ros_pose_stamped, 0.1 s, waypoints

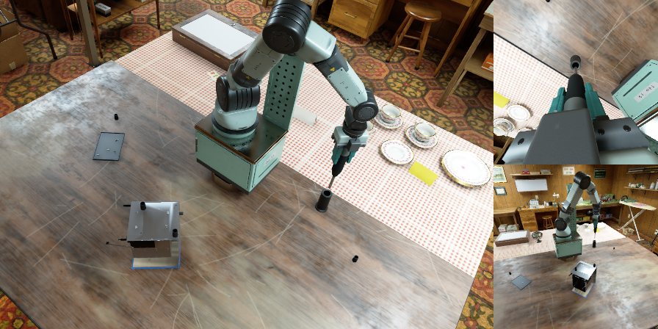R -78 341 272, 0 0 -100, 71 -71 0, 35. Camera 862 542 1198, -58 -33 -75, -59 80 10
pose: {position: {x: -0.0781, y: 0.3412, z: 0.2718}, orientation: {x: -0.924, y: -0.383, z: -0.001, w: 0.002}}
gripper: {position: 0.0349}

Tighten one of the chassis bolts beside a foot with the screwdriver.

pose: {position: {x: -0.0779, y: 0.3412, z: 0.2723}, orientation: {x: -0.925, y: -0.379, z: -0.001, w: 0.001}}
gripper: {position: 0.0000}
